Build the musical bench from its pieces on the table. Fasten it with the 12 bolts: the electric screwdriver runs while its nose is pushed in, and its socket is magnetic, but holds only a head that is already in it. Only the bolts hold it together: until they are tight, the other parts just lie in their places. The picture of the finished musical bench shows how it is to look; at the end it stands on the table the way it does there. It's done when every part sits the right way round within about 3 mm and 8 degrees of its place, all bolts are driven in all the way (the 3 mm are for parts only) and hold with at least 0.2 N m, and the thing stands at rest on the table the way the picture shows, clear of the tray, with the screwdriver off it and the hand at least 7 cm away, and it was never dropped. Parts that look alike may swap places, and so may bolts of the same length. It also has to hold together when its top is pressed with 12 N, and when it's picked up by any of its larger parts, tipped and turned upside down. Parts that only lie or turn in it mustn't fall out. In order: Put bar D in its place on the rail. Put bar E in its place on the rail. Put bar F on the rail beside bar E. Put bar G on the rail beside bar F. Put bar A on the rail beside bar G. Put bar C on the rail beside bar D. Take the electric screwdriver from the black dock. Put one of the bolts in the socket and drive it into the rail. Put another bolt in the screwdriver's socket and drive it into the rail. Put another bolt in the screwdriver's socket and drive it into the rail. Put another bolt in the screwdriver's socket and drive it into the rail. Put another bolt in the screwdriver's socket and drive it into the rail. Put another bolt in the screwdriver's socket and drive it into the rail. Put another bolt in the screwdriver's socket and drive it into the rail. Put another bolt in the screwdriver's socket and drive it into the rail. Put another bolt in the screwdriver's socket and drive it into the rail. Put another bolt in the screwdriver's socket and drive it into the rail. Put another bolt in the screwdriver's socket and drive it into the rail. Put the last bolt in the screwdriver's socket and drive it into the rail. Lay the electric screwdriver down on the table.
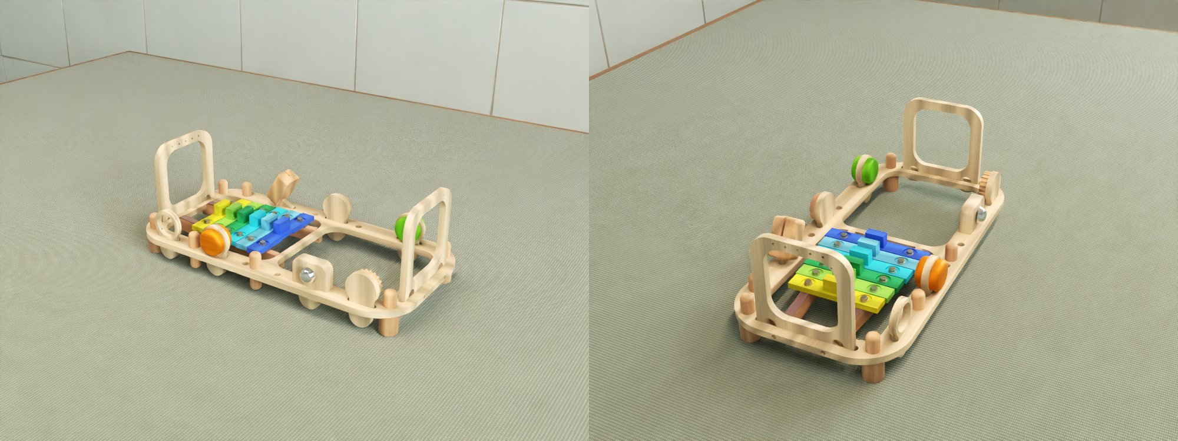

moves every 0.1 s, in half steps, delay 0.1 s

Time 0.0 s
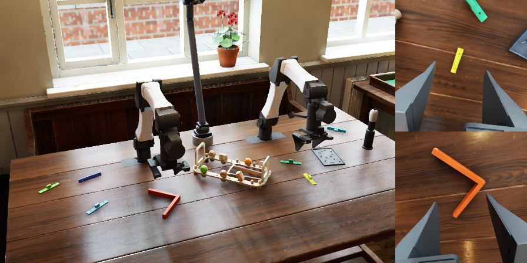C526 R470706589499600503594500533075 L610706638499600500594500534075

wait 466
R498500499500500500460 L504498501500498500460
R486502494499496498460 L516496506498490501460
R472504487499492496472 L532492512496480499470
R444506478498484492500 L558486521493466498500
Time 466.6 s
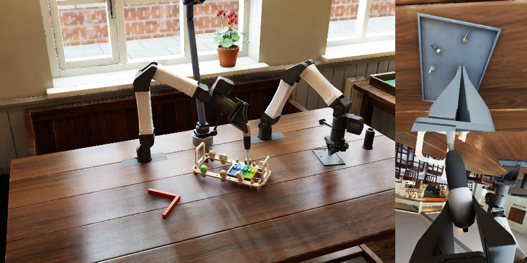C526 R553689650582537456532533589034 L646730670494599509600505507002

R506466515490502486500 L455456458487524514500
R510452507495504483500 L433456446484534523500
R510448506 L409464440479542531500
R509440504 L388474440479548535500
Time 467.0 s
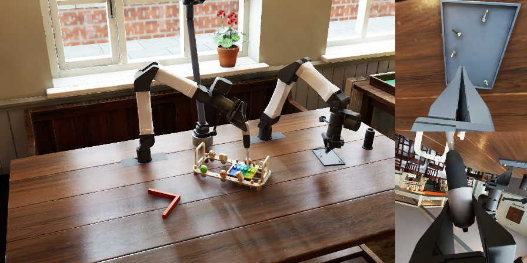C526 R553688653582533454533538586034 L635723662483598502598517488002

R506422498503502482500 L375480439475550536500
R501400489510504476500 L369484445473552539500
R494382477522506469500 L364484453474550540500
R482374459535508461500 L362484459476550540500
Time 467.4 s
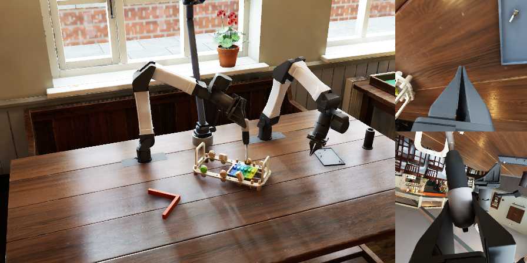C526 R551681652583534455535531588034 L614721651461592496583533456002

R463380442546510456500 L360484466476548540500
R446388438555510452500 L358482473474548542500
R430390443559508450500 L354478482474546542500
R420390452560508448500 L352472489475544544500
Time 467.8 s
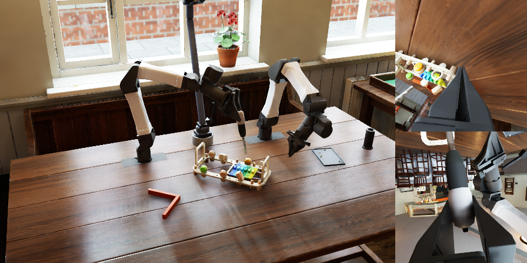C526 R542669642586533461543495590034 L590718646438579497557542429002

R418398465556506449500 L351466502475544544500
R426408481549504453500 L356462511477542546500
R444424493538504458500 L358460519477540546500
R465436501526502466500 L364458519479536545500
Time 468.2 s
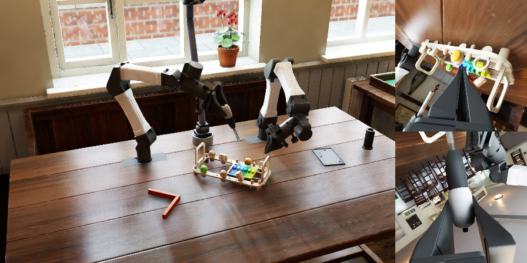C526 R529660638590528467542458581034 L565712646420560505525541413002

R487450504 L381456519480530541500
R502458506502500479500 L405454516484522531500
L434456508489514522500
L457462502495508512500
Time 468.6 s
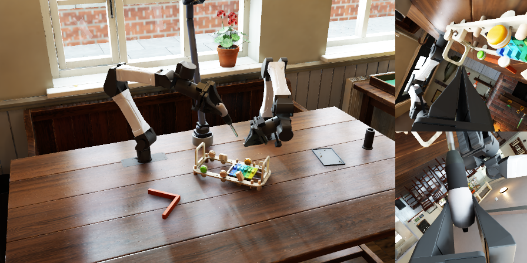C526 R527660639591527468541450576034 L548705649411543513503536407002

L476470496
L486476496
hold
hold
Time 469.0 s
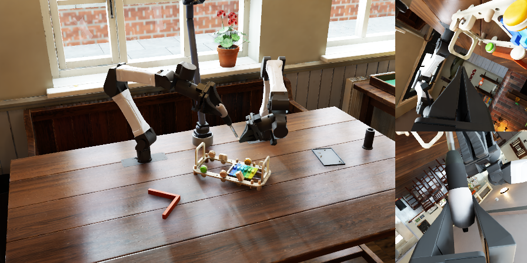C526 R527660639591527468541450576034 L545702649410542514501535406002

hold
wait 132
L498492499
L498490499498502499500
L498488499497502497500
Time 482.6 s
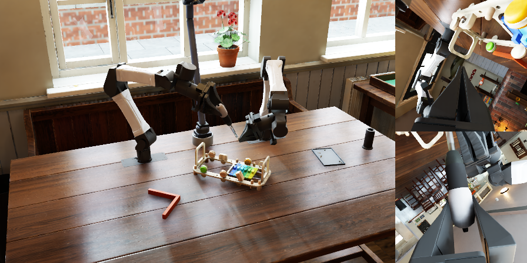C526 R527661639591527468541450576034 L545701648410542514501534406002

L497488497499502496500
L498488499499502496500
L498490499
L498492499
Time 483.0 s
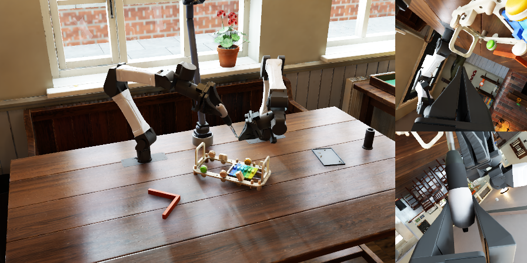C526 R527661639591527468541450576034 L544700648411543515501534406002

R507450502
R507452502 L498494499
R507454502495498483500
R509456502 L498494499498500501500
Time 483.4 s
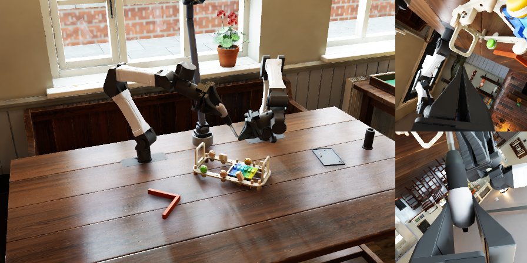C526 R527660639591527469541450577034 L544699648411543515501534406002

R509458504496498485500 L498492499
R507460504496498487500 L494492500499500502500
L491492498
R507462504 L489490499497500505500
R508464506 L489490497
L489490497498498507500
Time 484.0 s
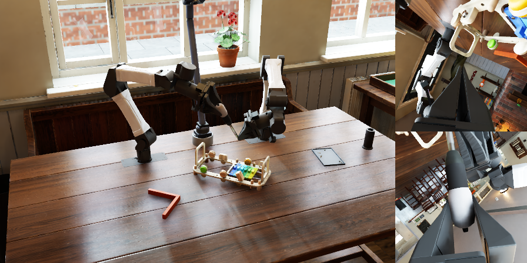C526 R527660639591527468541450576034 L544699648411543515500534406002

R508466506499496488500 L487488497
R509470504501500489500 L487490497494496502500
R511472503506508492500 L491492496490492494500
R511474503511516495500 L495492495484486488500
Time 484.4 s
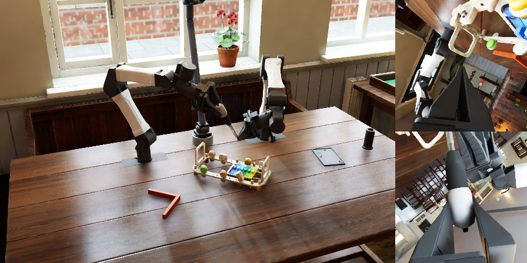C526 R526661639590529467544450575034 L543700648412546513503533406002

R513472503515522496500 L496492493481480484500
R511472503517524495500 L496490493479476485500
R513472503517526495500 L495490491478474489500
R514474504517526495500 L493490490477472492500
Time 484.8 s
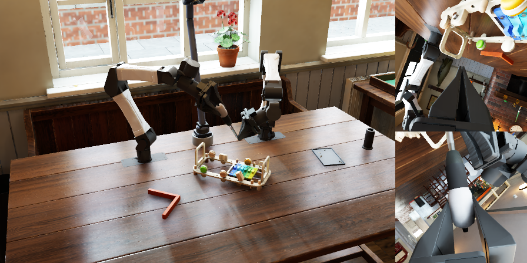C526 R527661638582536456557446562034 L544701647418557496520523405002

R514476506518526497500 L491490490478472494500
R514478506520526497500 L491488490476472494500
R514478504520526497500 L490486488474472495500
R516480504519526495500 L492482486474474495500
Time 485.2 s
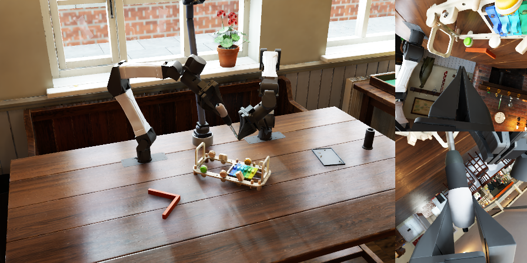C526 R527661638571545446569444545034 L545702647425561476539511409002

R516482506520526497500 L492480486474474495500
R514484506515520496500 L490476486477480498500
R512486507509512495500 L490472488482490501500
R511482503504504491500 L491476490488498503500
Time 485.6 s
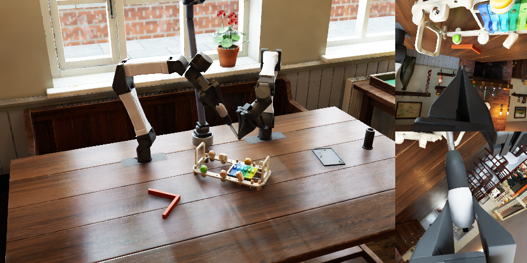C526 R527661638562551440576443530034 L545702646433563461552502414002

R512476499501502487500 L494484493492500502500
R512472499498502486500 L498494499496500501500
R514468498498502486500 L502504501498500501500
R513466494 L503508503
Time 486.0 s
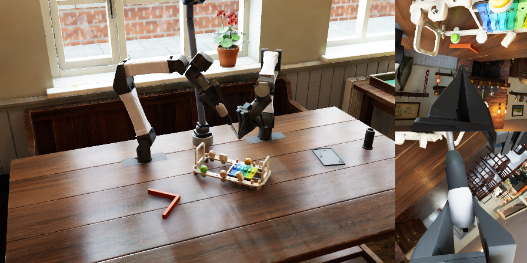C526 R527661638562551440576443530034 L546702646434564460552501415002

R512464497498502484500 L504510505
hold
hold
hold
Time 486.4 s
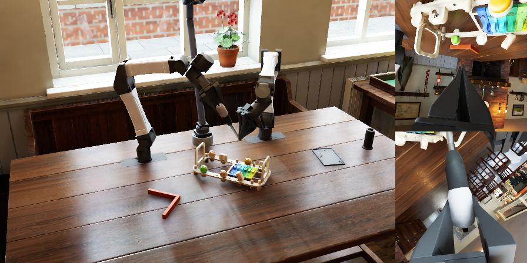C526 R527662638561552440577443530034 L546704647434563460552501415002

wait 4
L501502502
R510460493 L503506503502502501500
R510460491497500482500 L504510505504502501500
R512458490494492479500 L504506505508510498500
R513456488489482476500 L503500503512518497500
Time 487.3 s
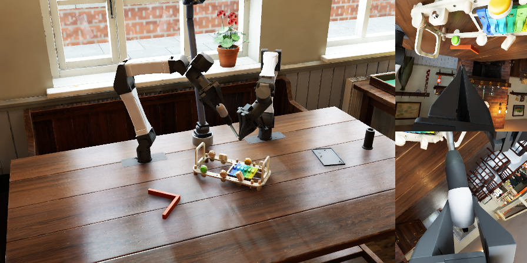C526 R527662638562552441577443530034 L547704647433563461551502414002

R513454488484470473500 L504494501516528498500
R512454490480464472500 L502488501517534501500
R510452493475460472500 L501488502519536507500
R510450497471462471500 L498488501520536513500
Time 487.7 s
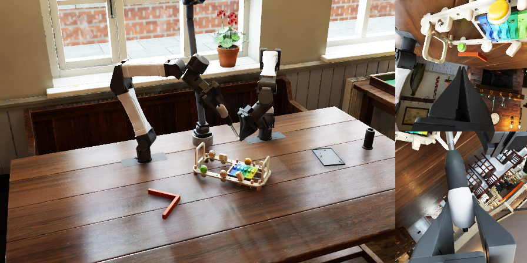C526 R527661636574545451566442547034 L547704648429568479537510408002

R507448502467464470500 L498490499520534519500
R504446507464466468500 L495488497519532524500
R503446510467470470500 L495490495516526529500
R503446510472478473500 L492490494515520533500
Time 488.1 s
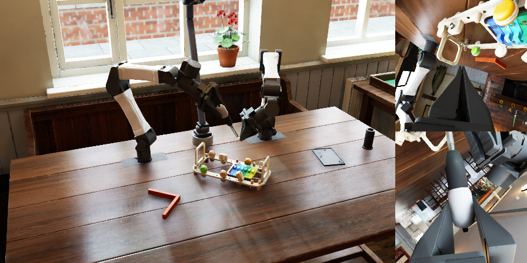C526 R527661637587532463549446569034 L547702649421561503515525404002

R504448505479486477500 L493492491513514532500
L493494491510508528500
hold
L498498494501502510500
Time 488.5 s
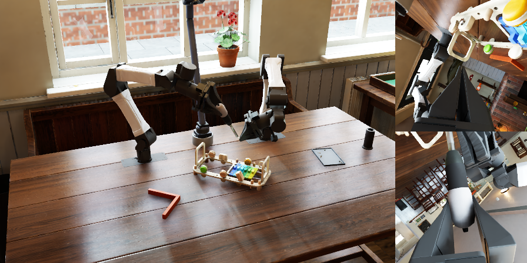C526 R526660639591527468542450576034 L546701648413547514503534406002

hold
hold
L499500496
hold
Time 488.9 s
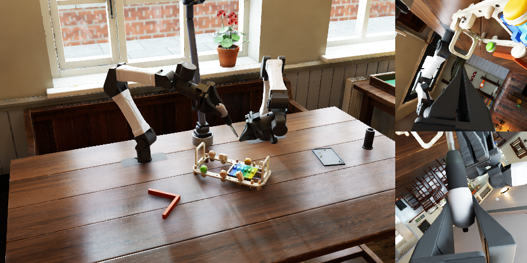C526 R526660639591527468542450576034 L546701648411544515501534406002

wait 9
L499498496
L498494499500500500500
L498490499499500498500
L498488499
L496488499497500497500
L496488499
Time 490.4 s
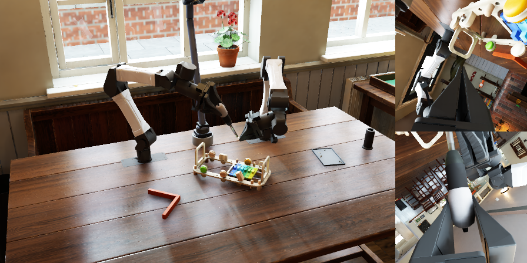C526 R526660639591527468542450576034 L545700648412544515501534406002

L496490499
R506452500
R506454500 L499494498
L499494498498502501500
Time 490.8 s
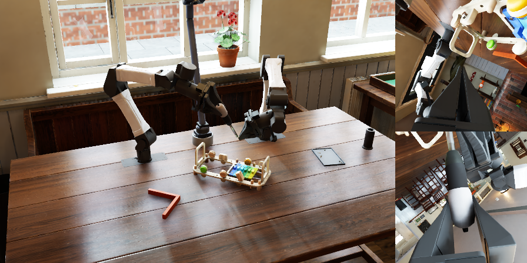C526 R526660639591527468541450576034 L545699648412545515501534406002

R506456498493498483500 L497492497
R506460498494498485500 L495494497
R504464501494498487500 L495494497497500503500
L491494498
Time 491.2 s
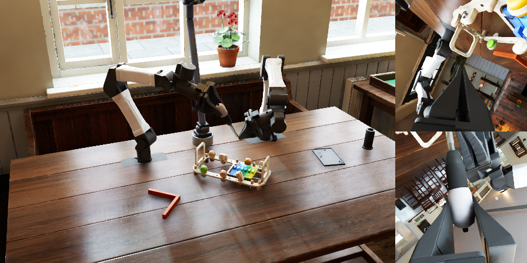C526 R526660639591526468541450576034 L545699648412545516501534406002

R504466501496498487500 L489494499497500505500
R506468500497498488500 L487492499
R507468504 L487490499498498507500
R507468502497498488500 L485490500
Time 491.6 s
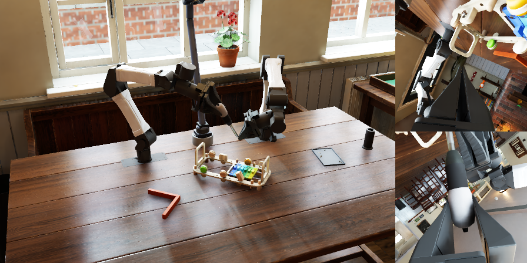C526 R526660639591526468541450577034 L544699648412545515500533406002

R507468502499500490500 L487490499497498505500
R509472504504506493500 L492490500493494498500
R513474503509512495500 L496490499489488491500
R513474503512520497500 L498490499485482483500
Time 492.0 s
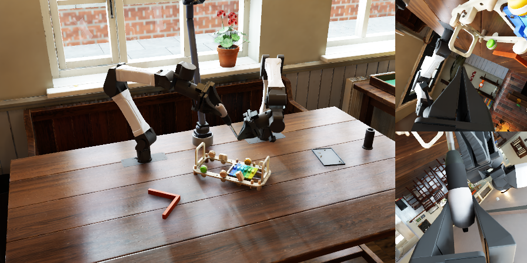C526 R526661639590528467544449574034 L544700648413547513503532405002

R513474503513524496500 L495490495483478482500
R511474503515526496500 L494492493482474486500
R511476503518528497500 L492492492479474491500
R511476503518528497500 L493490490478472494500
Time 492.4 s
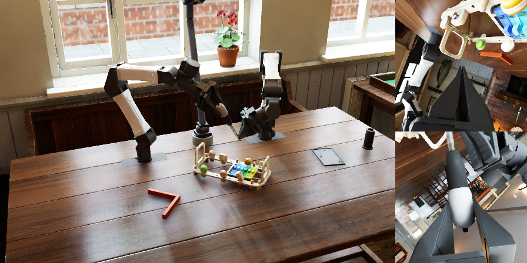C526 R527661639582536456557446562034 L544701647419558496520523405002

R511476503518528497500 L493488490476472494500
R511476503519526495500 L493486490476472494500
R513478503520526497500 L492486488474474495500
R516480504520528497500 L492484486474474495500
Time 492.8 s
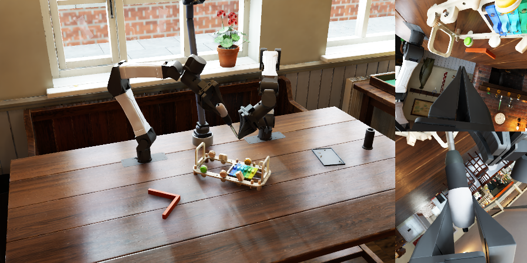C526 R527661638572544446569443545034 L545701647426562476539511408002

R516482504518524497500 L492482486476476494500
R514484504511516495500 L490478488481484497500
R512484505 L491476490
R511478501501504489500 L493482491490500503500
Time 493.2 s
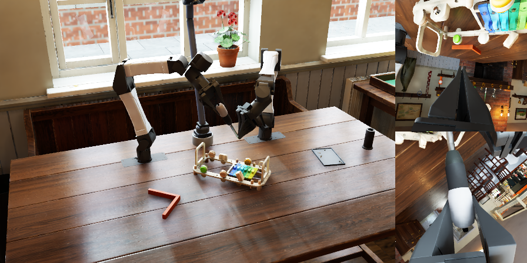C526 R527661638562552441576443530034 L545702647434564462551502414002

R512470497499502488500 L498490492494500502500
R513466496498502486500 L503498495496500501500
R513464496498502484500 L506506498498500501500
R513464496 L506510500
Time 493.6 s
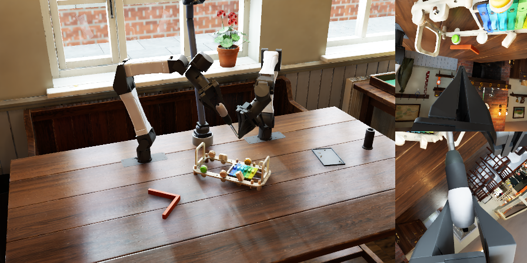C526 R527661638561551440576443529034 L546702646434564461552501414002

L507512502
R514462498498502484500
hold
hold
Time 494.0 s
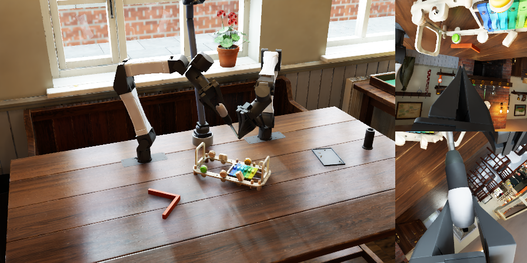C526 R527661638561552440577443529034 L546702646433563461551501414002

R511460495
hold
hold
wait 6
L507508502502498499514
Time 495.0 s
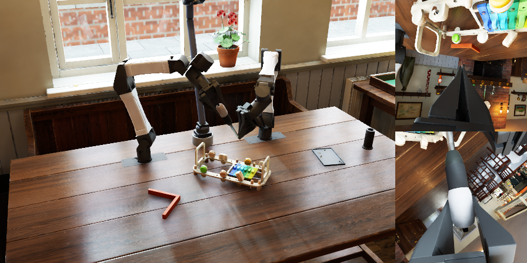C526 R527661638561552440577443529034 L546703646433563461551501414002

R513462496 L506502500500498500509
R516462498499500482500 L503496497498500501500
R516462498 L501494496496502501500
L501494498
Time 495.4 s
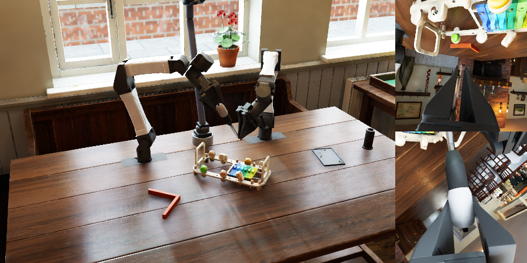C526 R527661638562552441576443529034 L546702646433563460552501414011

L502492499
L505490505500500500500
L515492510502500499500
L524494518504498501500
